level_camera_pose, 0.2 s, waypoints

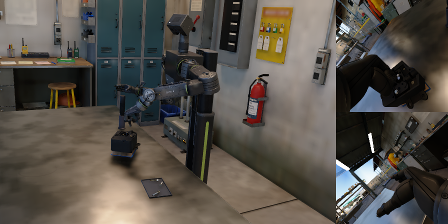R -320 549 2453, -57 -7 -82, -81 -16 57, 81, tips 13 -11 103, 17 86 105, 3 90 105, -10 90 102, -24 88 86. L -159 553 1610, -3 100 1, 99 3 -12, 0, tips 18 -37 67, 15 -40 104, 5 -37 62, -9 -34 55, -19 -33 50. Base. Camera 699, 2 28 96, 100 -6 0
R420637863443493418419484557081t500500500i500500500m500500500r500500500l500500500 L460638652497600501599503488000t500500500i500500500m500500500r500500500l500500500 B500500500

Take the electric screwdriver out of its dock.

R420637863443494418419484557081i500503498l501500500 Li499500500 B498541510
